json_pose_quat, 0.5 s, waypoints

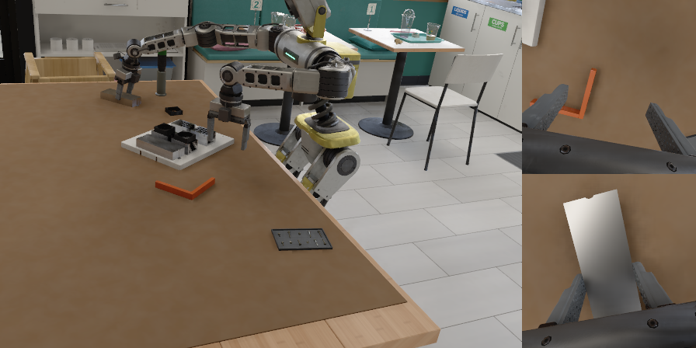R 583 -523 31, 17 -19 -97, -74 -68 1, 59. L 420 260 152, 0 0 -100, -71 70 0, 100. Base. Camera 989 1704 818, -39 -81 -44, -92 38 11
{"right": {"position": [0.583, -0.523, 0.031], "rotation": [0.054, 0.908, -0.399, 0.115], "gripper": 0.059}, "left": {"position": [0.420, 0.260, 0.152], "rotation": [0.001, -0.385, 0.923, -0.001], "gripper": 0.100}, "base": [0.000, 0.000, 0.000]}

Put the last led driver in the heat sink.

{"right": {"position": [0.582, -0.521, 0.041], "rotation": [0.051, 0.906, -0.403, 0.117], "gripper": 0.049}}
